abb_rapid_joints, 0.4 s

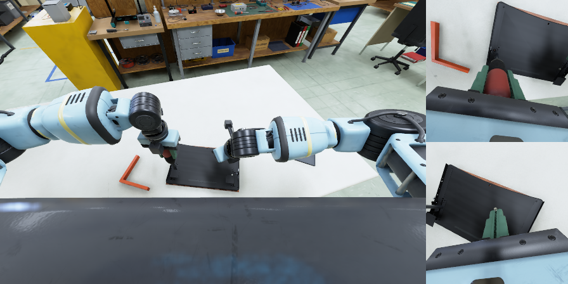R joints 95 29 -103 115 45 -62 -110, 440 -31 849, 36 28 -89, 49 -87 -8, 2. L joints 98 42 -90 118 79 -87 71, 402 162 910, -2 0 -100, -10 -99 0, 36. Torso joints 459. Base. Head 0 56. Camera 151 0 1364, 56 0 -83, 0 -100 0
T_ROB_R: MoveAbsJ [94.7,29.0,-103.1,115.1,45.0,-62.4,-110.0], vmax, fine, tool0;
T_ROB_R: g_MoveTo 1.6;
T_ROB_L: MoveAbsJ [97.6,42.1,-90.2,118.4,78.7,-87.4,70.8], vmax, fine, tool0;
T_ROB_L: g_MoveTo 36.2;
Set_torso [459.1];
Set_base [0.0,0.0,0.0];
Set_head [-0.1,56.0];

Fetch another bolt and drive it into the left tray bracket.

T_ROB_R: MoveAbsJ [94.3,24.3,-106.7,114.1,40.1,-58.1,-118.6], vmax, fine, tool0;
T_ROB_R: g_MoveTo 0.0;
T_ROB_L: MoveAbsJ [97.3,42.0,-90.3,118.3,78.4,-87.0,70.1], vmax, fine, tool0;
T_ROB_L: g_MoveTo 0.2;
Set_base [-0.1,0.2,0.0];
